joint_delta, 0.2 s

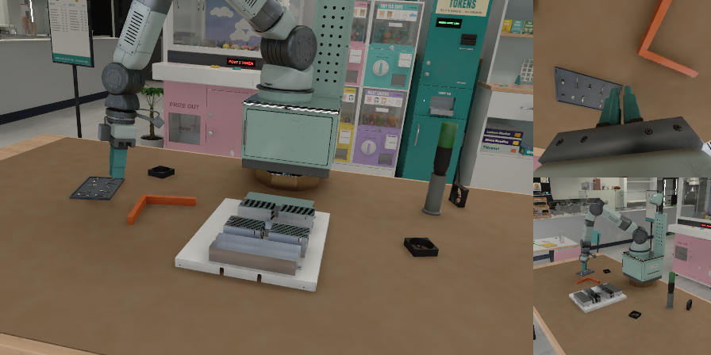R joints 35 51 -18 113 54 18 -51, 307 -378 71, 9 -8 -99, 71 70 1, 11. Camera 1210 152 428, -93 -17 -33, -20 98 7

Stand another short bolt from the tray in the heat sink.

R510538447463536527609500
